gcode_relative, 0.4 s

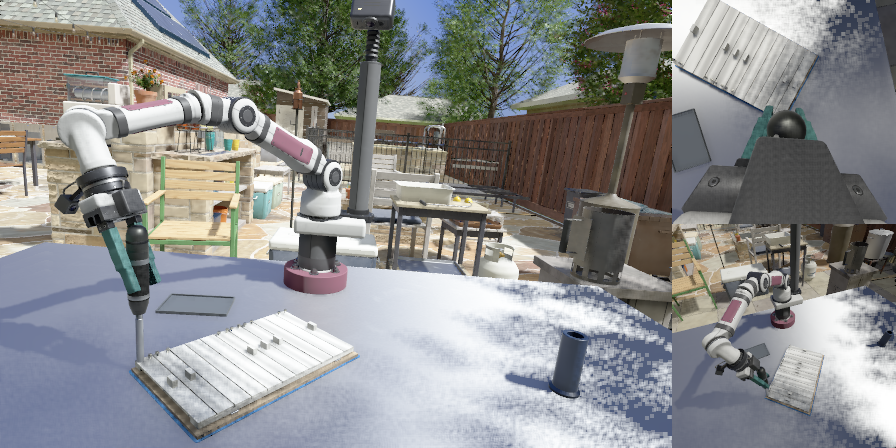R 472 -236 157, 14 41 -90, 95 -31 0, 31. Camera 1064 57 396, -98 -1 -21, -3 100 7

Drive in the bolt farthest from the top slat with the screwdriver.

G91 G1 X0.0 Y0.0 Z0.0 A0.0 B0.0 C0.0 S0.0
